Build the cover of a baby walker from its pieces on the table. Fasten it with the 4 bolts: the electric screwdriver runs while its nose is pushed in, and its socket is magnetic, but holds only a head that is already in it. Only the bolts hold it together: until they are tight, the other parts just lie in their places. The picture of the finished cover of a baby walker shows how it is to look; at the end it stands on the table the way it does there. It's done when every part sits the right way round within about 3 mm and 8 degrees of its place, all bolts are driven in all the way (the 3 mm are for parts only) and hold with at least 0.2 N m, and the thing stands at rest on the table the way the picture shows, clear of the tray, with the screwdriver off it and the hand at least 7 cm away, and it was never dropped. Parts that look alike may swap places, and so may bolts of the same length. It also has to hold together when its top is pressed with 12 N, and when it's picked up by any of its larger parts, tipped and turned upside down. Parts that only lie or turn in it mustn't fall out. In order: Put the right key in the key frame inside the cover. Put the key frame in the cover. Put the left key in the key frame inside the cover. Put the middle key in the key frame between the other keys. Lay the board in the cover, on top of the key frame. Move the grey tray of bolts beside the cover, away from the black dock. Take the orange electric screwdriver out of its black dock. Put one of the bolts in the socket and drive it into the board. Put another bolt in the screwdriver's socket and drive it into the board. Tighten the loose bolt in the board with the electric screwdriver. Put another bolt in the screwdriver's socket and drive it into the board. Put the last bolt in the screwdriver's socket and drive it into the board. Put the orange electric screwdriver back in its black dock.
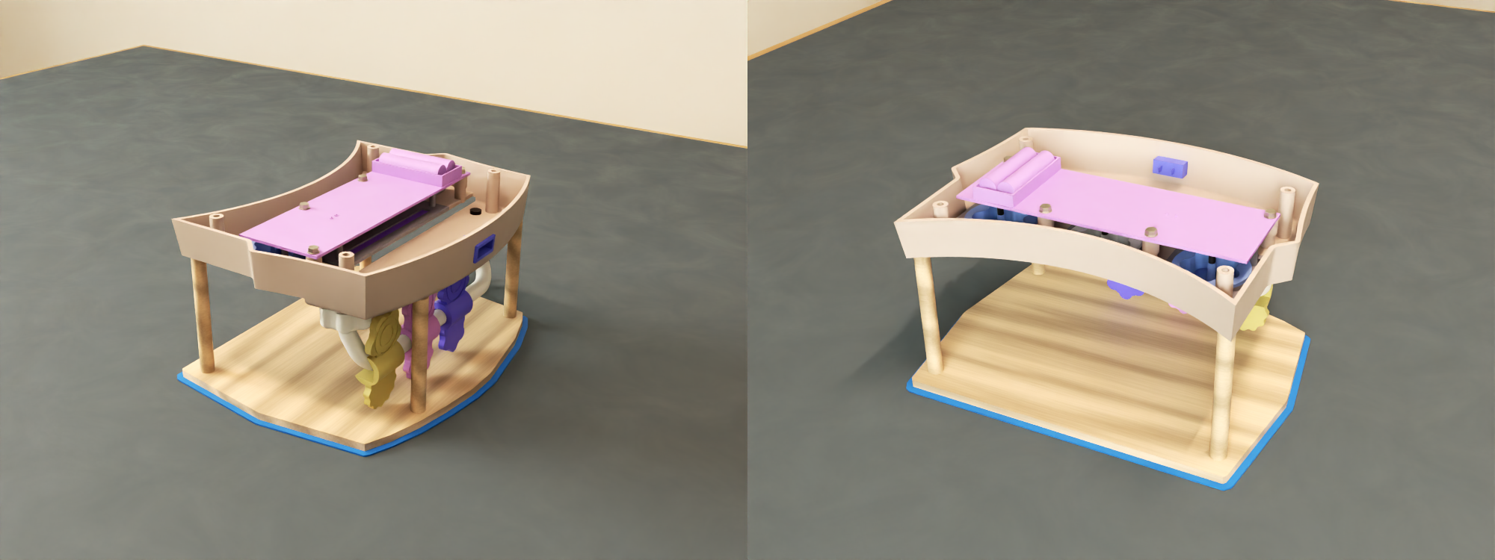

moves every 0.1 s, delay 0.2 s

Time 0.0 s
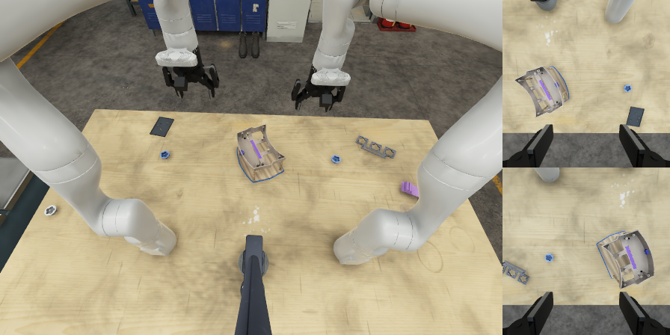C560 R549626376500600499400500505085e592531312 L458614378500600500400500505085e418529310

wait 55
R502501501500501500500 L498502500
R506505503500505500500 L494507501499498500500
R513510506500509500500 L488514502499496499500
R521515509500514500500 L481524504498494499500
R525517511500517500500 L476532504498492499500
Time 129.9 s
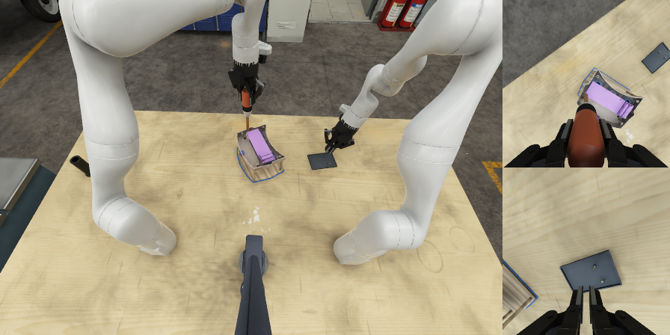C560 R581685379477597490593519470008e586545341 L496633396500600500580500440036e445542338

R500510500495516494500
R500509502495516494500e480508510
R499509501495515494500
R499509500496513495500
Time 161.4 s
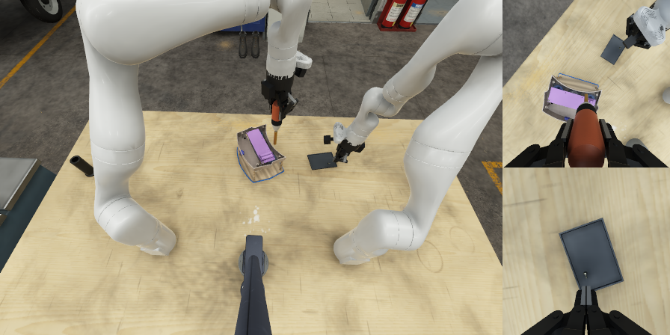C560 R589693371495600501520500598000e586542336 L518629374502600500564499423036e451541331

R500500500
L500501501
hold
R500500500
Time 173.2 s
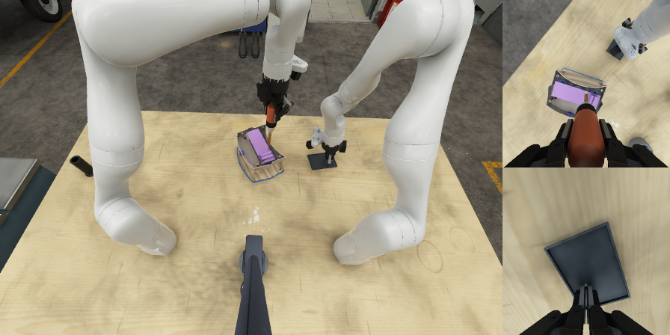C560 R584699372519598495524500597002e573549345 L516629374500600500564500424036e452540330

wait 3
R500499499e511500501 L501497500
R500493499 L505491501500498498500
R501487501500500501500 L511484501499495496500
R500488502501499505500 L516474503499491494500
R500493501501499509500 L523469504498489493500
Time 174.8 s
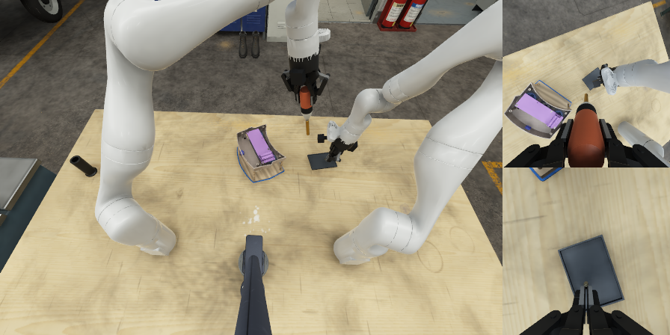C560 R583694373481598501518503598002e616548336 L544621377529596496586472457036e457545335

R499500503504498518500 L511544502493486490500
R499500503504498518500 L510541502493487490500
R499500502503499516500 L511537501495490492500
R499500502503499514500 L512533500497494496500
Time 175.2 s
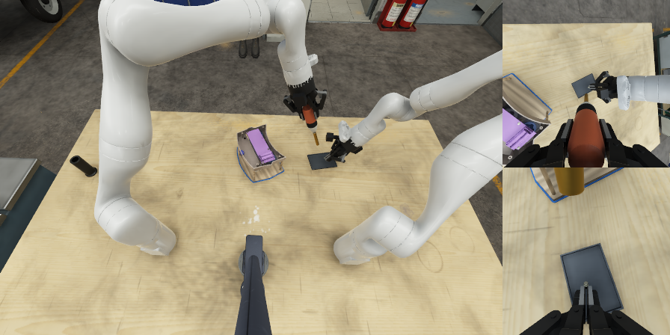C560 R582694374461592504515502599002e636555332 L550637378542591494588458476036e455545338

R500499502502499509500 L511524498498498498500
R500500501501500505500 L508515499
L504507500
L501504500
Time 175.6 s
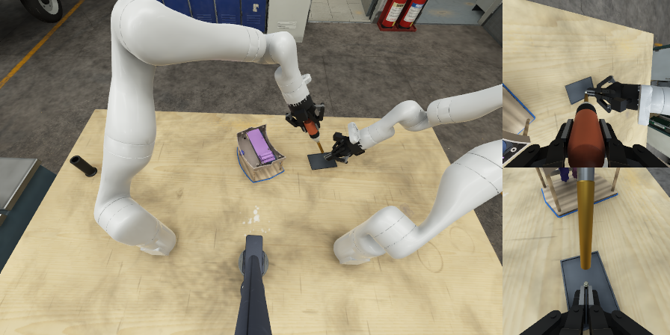C560 R582694375444583507513500599002e655568326 L555652379549587493586450488036e457549343

hold
L500499500
hold
hold
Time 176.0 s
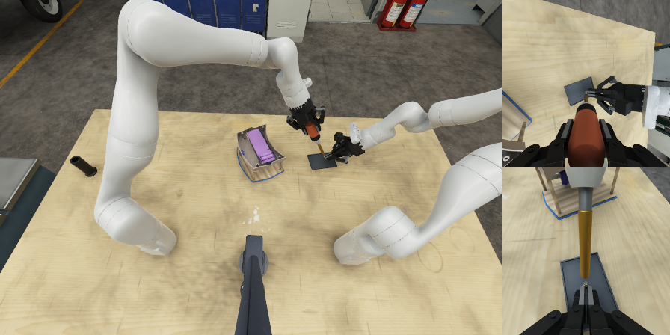C560 R582694375443582508513500599002e656569326 L556654379549587493586450488036e458551344

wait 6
L501501500
L503506500
L504509500
L504507500
R500499500 L503503500
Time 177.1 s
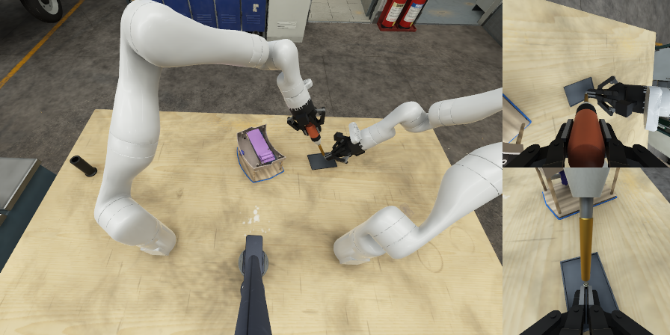C560 R582694375443582508513500599002e656569326 L557656379549587493586450488036e458551345

hold
L500501500
L500501500
L501502500
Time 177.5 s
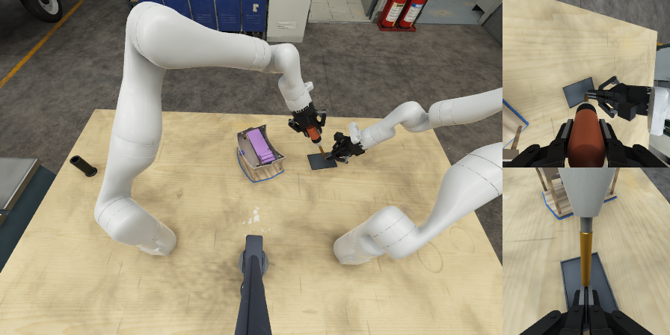C560 R582694375443582508513500599002e656569326 L558658379549587493586450488036e460553346

R500499500 L501501500
R500499500
hold
hold
hold
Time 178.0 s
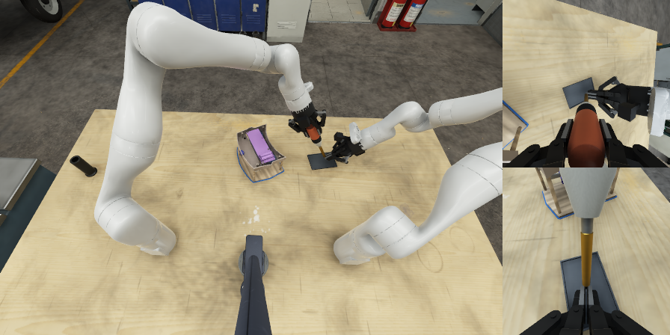C560 R582694375443582508513500599002e656569326 L558658379550587493586450488036e460553346

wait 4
L501501500502502500500
L501501500505508499500
L501502500507513499500
L501502500508515498500
L500502499509515498500
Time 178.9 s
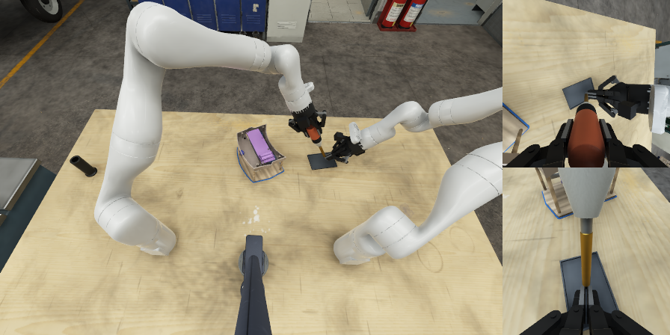C560 R582694375443582508513500599002e656569326 L558658379549587493584450478036e459553347

L500501499509515499500
L501500500508515499500
L501501501508515499500
L500500500508515498500
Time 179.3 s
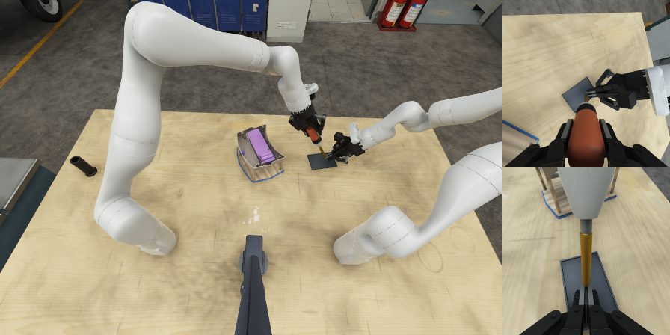C560 R582694375443582508513500599002e656569326 L558658378550587494577453457036e458553348

L500501499509516498500
L500501500509516498500
L501500500508515499500
L501500500508515499500
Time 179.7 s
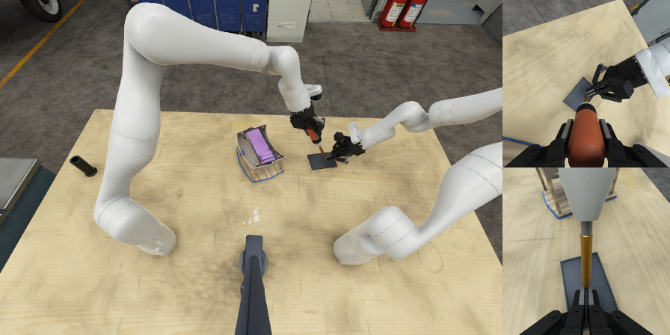C560 R582694375443582508513500599001e656569326 L558658378550586494561459432036e456554351

L501500500508515498500
L500500500508515498500
L501500500509516499500
L501500499509515499500
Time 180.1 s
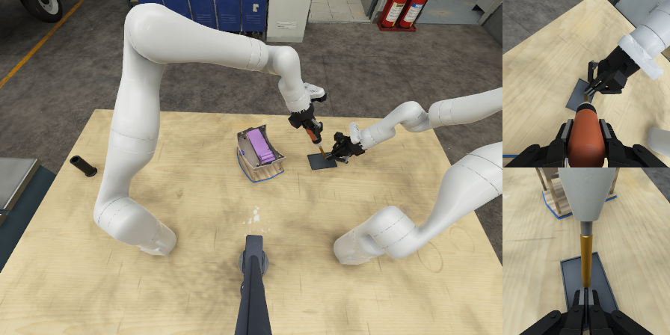C560 R582694375443582508513500599002e656569326 L558658379550586493546467417036e455555352

L500501500505510499500
L500501500502505499500
hold
L501500499
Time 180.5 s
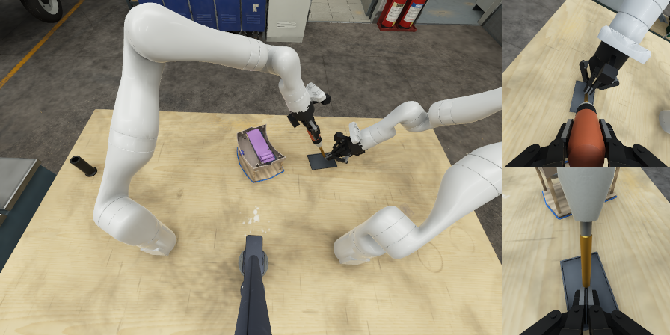C560 R582694375443582508513500599001e656569326 L558658378550586494527477407036e454556354

hold
hold
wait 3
R499500500500500500514
R499500500500500500511
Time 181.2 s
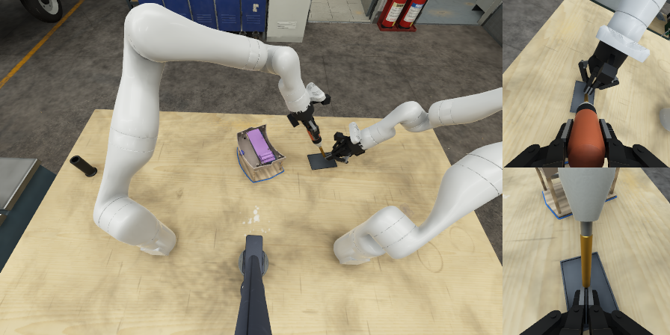C560 R582694375443582508513500599001e656569326 L558658379550586493526478406036e453556354

hold
hold
hold
hold
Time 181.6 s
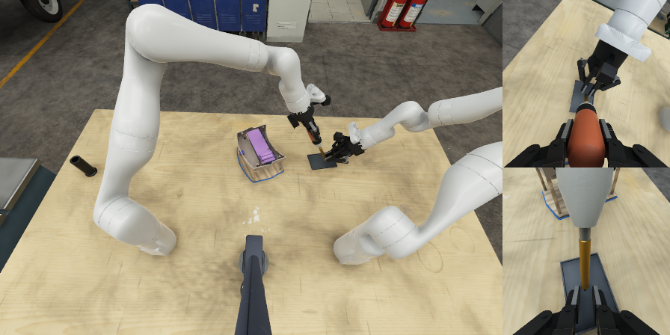C560 R582694375443582507513500599017e655568326 L558659378550586493526477406036e454556354

hold
hold
hold
hold
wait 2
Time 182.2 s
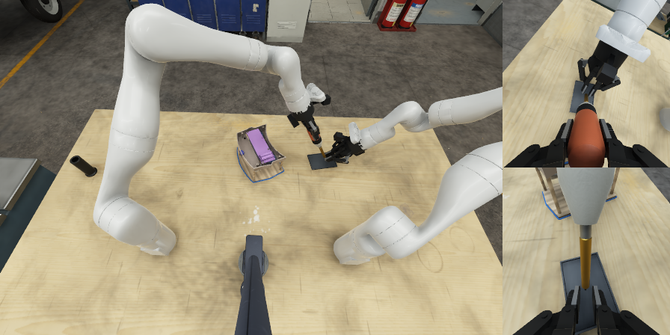C560 R582694375443582508513500599017e656569326 L558659378550586493526477406036e454556354

hold
hold
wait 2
L497495501
L493488501
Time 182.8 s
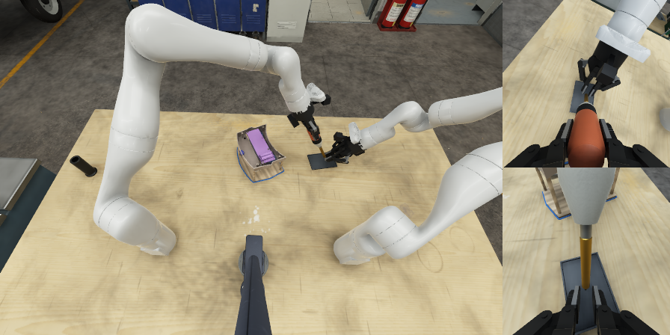C560 R582694375443582508513500599017e656569326 L558659378550586493526478406036e454556354

L488478503499498501500
L482471504498496505500
R500496500500500501500 L476466506498493509500
R499490500500499502500 L471466506497490512500
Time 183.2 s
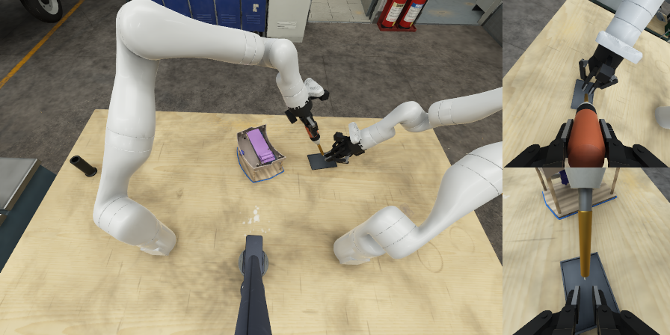C560 R582694375443582508513500599017e656569326 L554653379548587493528477407036e451554353

R498481500500499504500 L466470506497489514500
R497472501501498505500 L461476508498488514500
R496465500501497507500 L457481509499488514500
R494458500500497509500e505494480 L454484508499488514500
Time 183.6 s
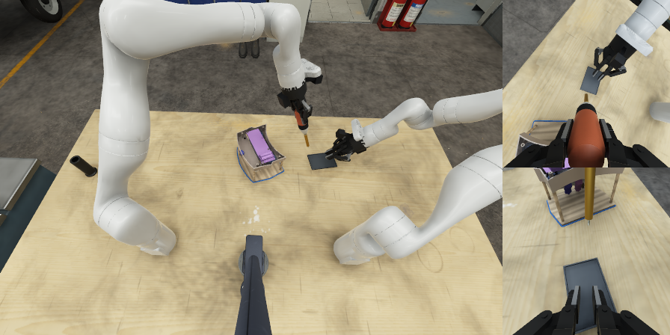C560 R581686375439579507511500599017e657567321 L539638382531595496548481414036e450547343

R494454500500497510500 L453483508500487515500
R493453499501497510500 L454480508500487515500
R493459499501497509500 L461484507500489513500
R494467500500498508500 L470494507501492510500
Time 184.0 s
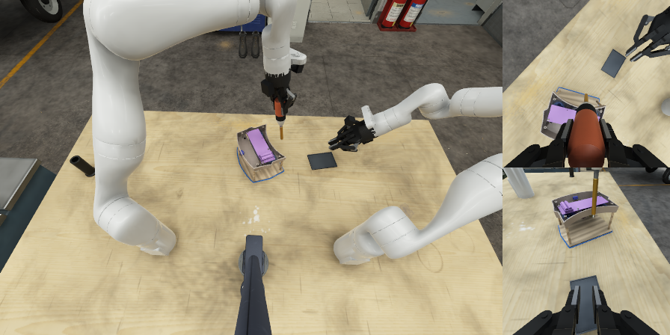C560 R579667375429570505507500600017e659564312 L520631386511599499566492425036e450544338

R496476500500498506500 L481505505501495507500
R498484501500499504500 L492510502
R499492500500499503500 L498510501500499501500
L501505501
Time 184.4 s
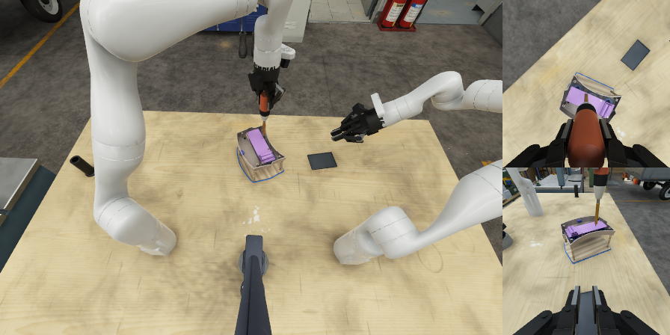C560 R577656375424565504505500600017e659563308 L511631388501600501572499431036e450543337

L501500501
hold
R500500500
hold
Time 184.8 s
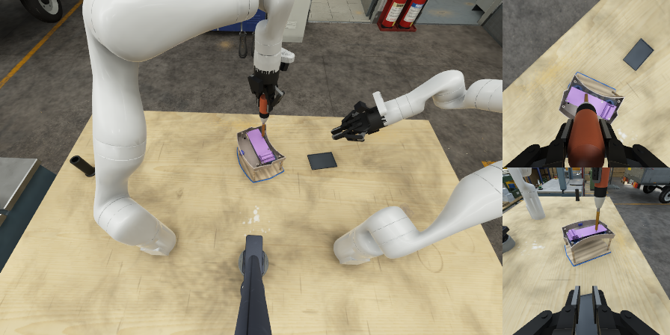C560 R577655375423563503504500600017e660564308 L511633388501600500572500431036e451544338

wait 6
L499500500
L498501500
L498501500
L499501500
L500501500
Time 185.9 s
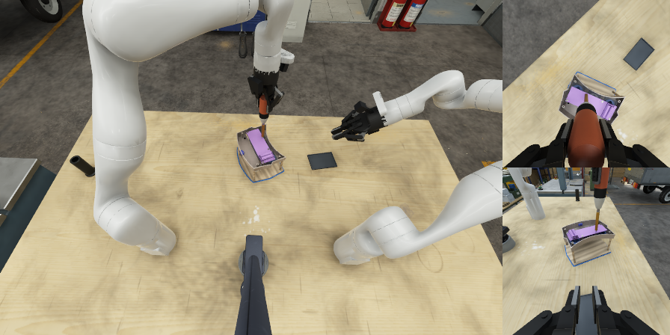C560 R577655375423563503504500600017e660564308 L511634388501600500572500431036e450544338

L500502500
hold
hold
L500499500
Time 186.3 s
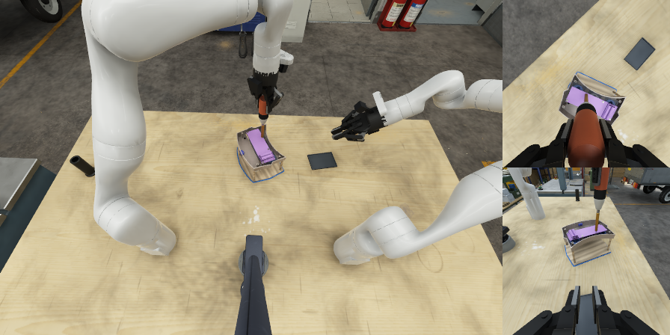C560 R577655375423563503504500600017e660564308 L510635388501600500572500431036e450544338

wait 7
L500500500
L500501500
L500502500
L500502500
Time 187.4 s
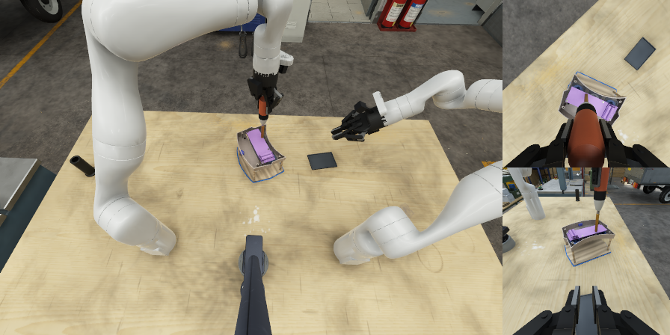C560 R577655375423563503504500600017e660564308 L511635388501600500572500431036e450544338

L500503500
L500504500
L500505500
L499506500
hold
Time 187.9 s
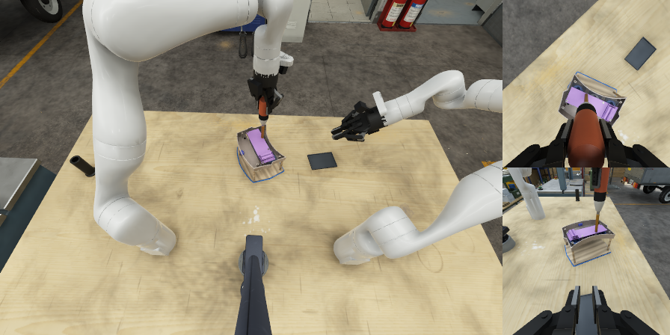C560 R577655375423563503504500600017e660564308 L511636388501600500572500431036e450544338

hold
L500505500
hold
hold
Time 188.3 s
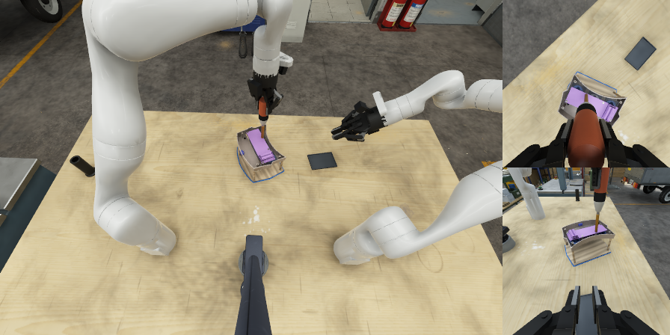C560 R577655375423563503504500600017e660564308 L510636388501600500572499431036e450544338

hold
hold
hold
L500505500
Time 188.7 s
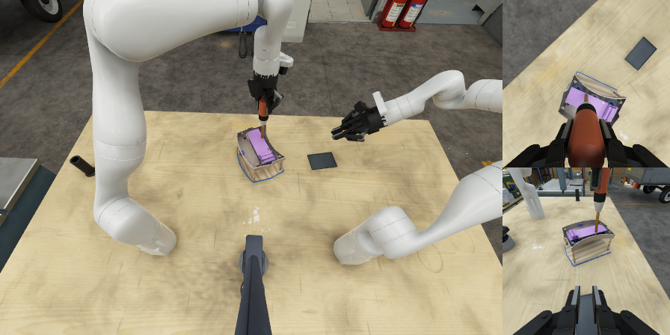C560 R577655375423563503504500600017e660564308 L511636388501600500572500431036e451544338

hold
L500506500
hold
hold
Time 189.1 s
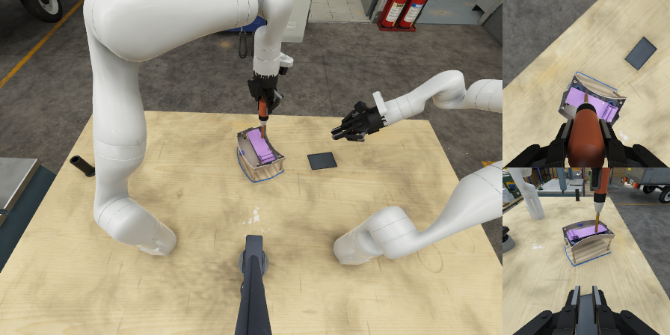C560 R577655375423563503504500600017e660564308 L511636388501600500572500431036e451544338

hold
hold
L499505500
hold
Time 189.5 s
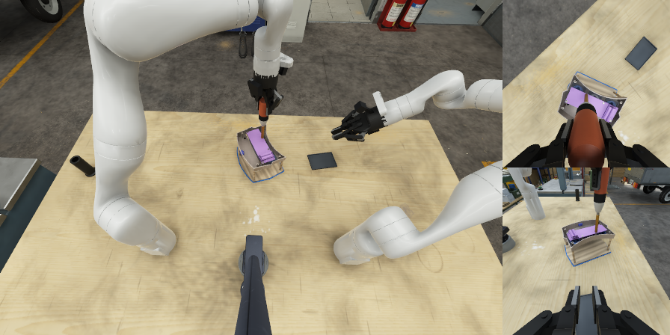C560 R577655375423563503504500600017e660564308 L511637388501600500572500431036e451544338

L499505500
L500506500
hold
hold
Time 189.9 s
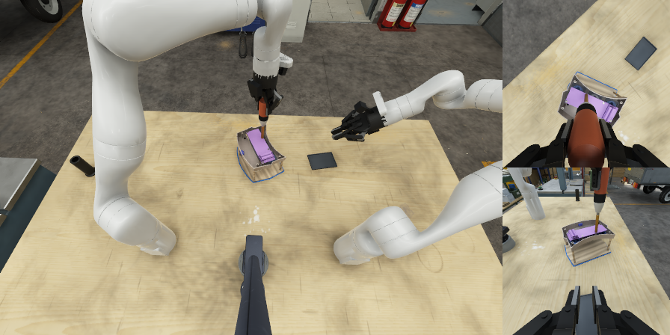C560 R577655375423563503504500600017e660564308 L510637388501600500572499431036e450544338

hold
hold
hold
hold
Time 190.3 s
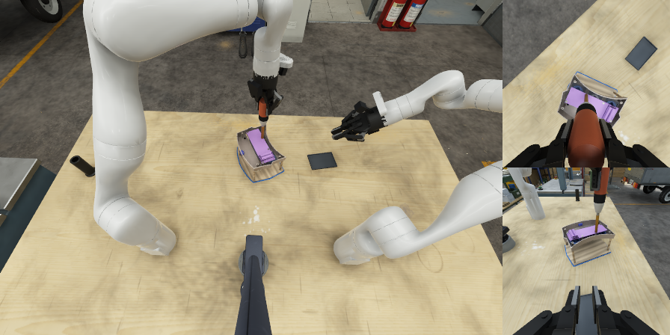C560 R577655375423563503504500600017e660564308 L511637388501600500572500431036e451544338

hold
hold
hold
hold
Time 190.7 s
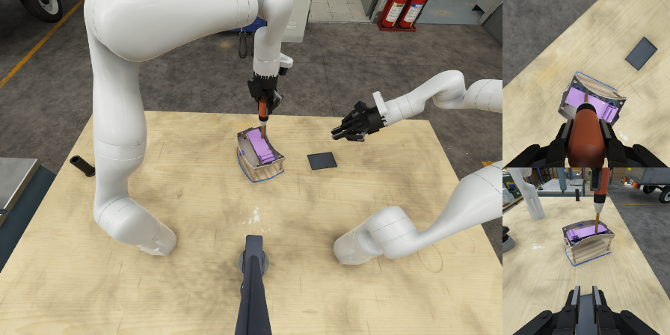C560 R577655375423563503504500600017e660564308 L511637388501600500573499432036e451544338

hold
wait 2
Le505500497
hold
L500505500
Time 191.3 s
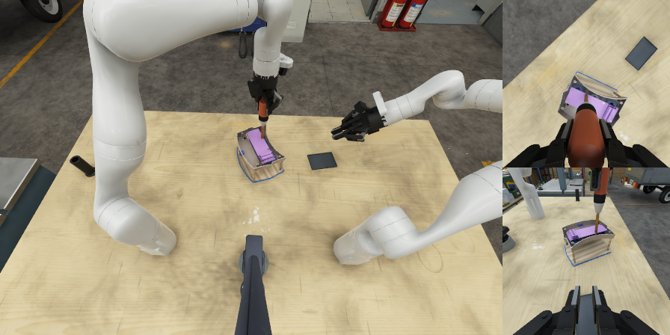C560 R577655375423563503504500600017e660564308 L511637388501600500573500431036e451544338

hold
hold
hold
hold
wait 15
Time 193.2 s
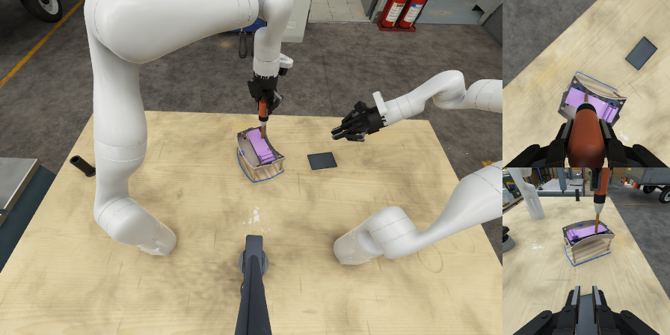C560 R577655375423563503504500600017e660564308 L511637388501600500572500431036e452544337

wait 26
L499501500
L499493501
L497482503
L493469506500499501500
L486460511501498500500
L478463516500497500500
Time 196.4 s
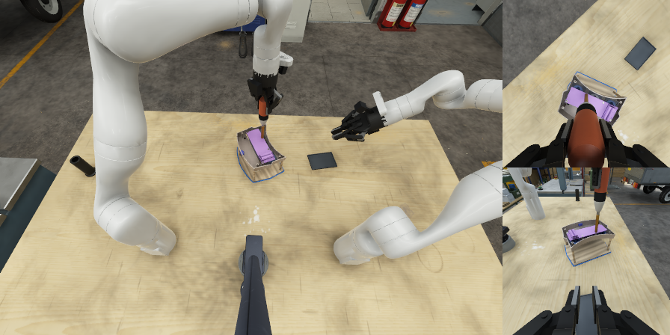C560 R577655375423563503504500600017e660564308 L510635388501600500572499431036e451544337

L469468520500495500500
L461474519500495500500
L454482516500496500500
L449490512500496500500
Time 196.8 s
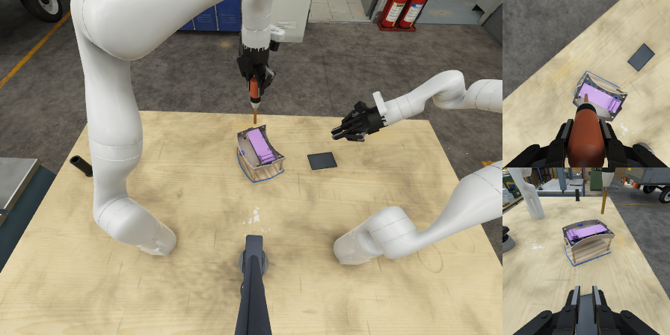C560 R577655375423563503504500600017e660564308 L499618396501600500576500435036e445542337

L449497508500496500500
L450500508500496500500
L451499509500496501500
L449498510500495501500
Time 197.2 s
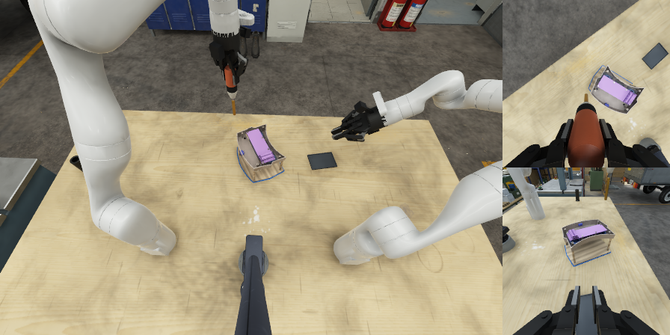C560 R577655375423563503504500600017e660564308 L480615400501600501579500439036e437538334

L449497510500495500500
L448498511500496500500
L449499511499496500500
L448498509500495500500
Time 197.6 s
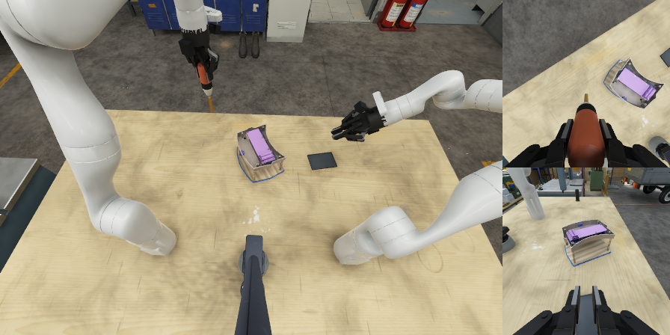C560 R577655375423563503504500600017e660564308 L458614404500600501583500445036e428536332

L448497506500496500500
L447496503500496501500
L446497501500495501500
L447498499500495500500
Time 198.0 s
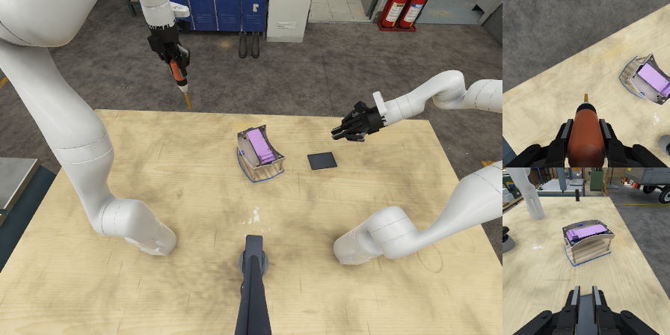C560 R577655375423563503504500600017e660564308 L436614408501600500587500450036e421535331

L447500496500496500500
L446500493500496500500
L447498491500495501500
L449498489500495501500
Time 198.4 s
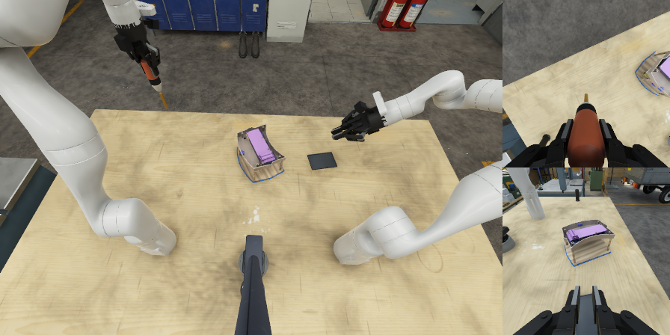C560 R577655375423563503504500600017e660564308 L413614408500600500590500456036e414535330

L452500487500496500500
L451500483500496500500
L451500480500495500500
L453499478500495500500
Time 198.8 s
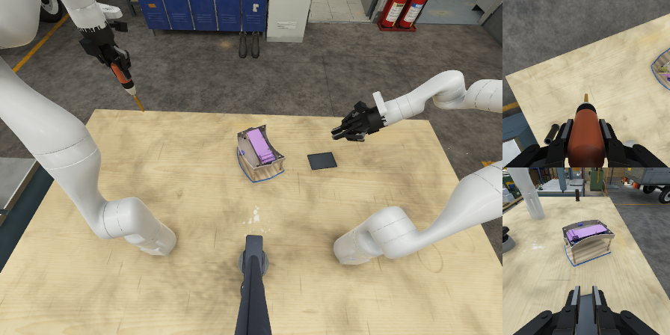C560 R577655375423563503504500600017e660564308 L391614403500600500592500462036e408534327

L454499477500496501500
L455499475500496501500
L456498473500496500500
L456498472500496500500
